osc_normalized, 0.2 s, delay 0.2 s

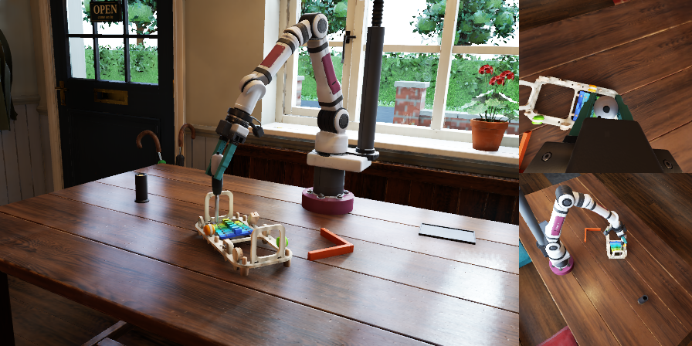R 427 -162 179, 40 -21 -89, -44 -90 1, 35. Camera 1375 488 471, -85 -46 -24, -49 87 3

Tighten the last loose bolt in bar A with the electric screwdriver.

[0.001, 0.003, -0.009, 0.000, 0.000, 0.000, 0.98]
